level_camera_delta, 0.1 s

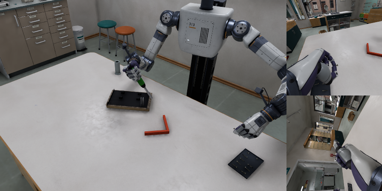R -14 525 930, 61 -35 -71, -63 33 -70, 0, tips 54 100 78, 22 37 69, 5 34 72, -11 38 77, -29 47 79. L 416 714 703, -43 85 30, 67 8 74, 0, tips 18 -39 106, 20 -52 108, 7 -45 63, -10 -43 56, -22 -42 51. Base. Camera 856, 0 59 81, 100 0 0

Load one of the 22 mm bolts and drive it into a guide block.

R508519464501507482500t500500500i500501497m500502496r500501497l500501499 L459490526509490513501t501495498i500504498m500500500r500500500l500500500 B500500500
